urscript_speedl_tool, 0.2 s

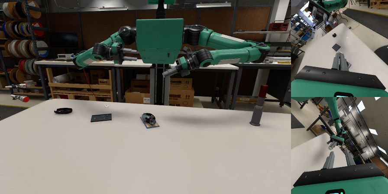R -60 62 881, 98 9 -17, 1 -89 -46, 35. L 113 159 844, -89 42 15, 41 63 66, 4. Base. Camera 1170, 0 33 95, 100 0 0

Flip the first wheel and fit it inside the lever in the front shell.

speedl(in_tool([0.011, 0.026, 0.081, -0.19, 0.07, -0.27]), a=5) # right
rq_move(174) # right
speedl(in_tool([0.072, -0.056, 0.005, 0.22, 0.32, -1.30]), a=5) # left
rq_move(255) # left
set_base([0.000, 0.000, 0.00])
